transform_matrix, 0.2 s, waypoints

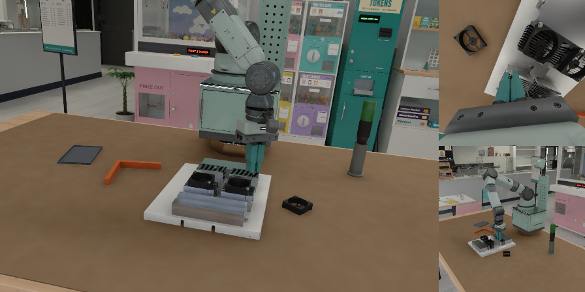R 377 93 90, 0 0 -100, 59 -81 0, 6. Camera 1210 152 428, -93 -17 -33, -20 98 7
matrix: 0.811 0.585 0.002 0.377 0.585 -0.811 -0.001 0.093 0.001 0.002 -1.000 0.090; gripper: 0.006

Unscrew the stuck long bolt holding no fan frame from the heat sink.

matrix: 0.816 0.578 0.000 0.376 0.578 -0.816 -0.006 0.093 -0.004 0.004 -1.000 0.090; gripper: 0.000
